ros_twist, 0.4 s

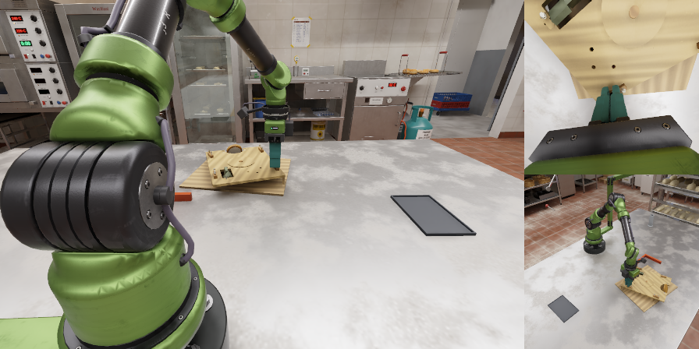R 447 -175 58, 0 0 -100, 99 -13 0, 6. Camera -174 -122 314, 90 -2 -43, -3 -100 -1

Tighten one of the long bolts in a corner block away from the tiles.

twist: {linear: {x: 0.000, y: 0.000, z: 0.000}, angular: {x: 0.00, y: 0.00, z: -0.08}}
gripper: {position: 0.013}
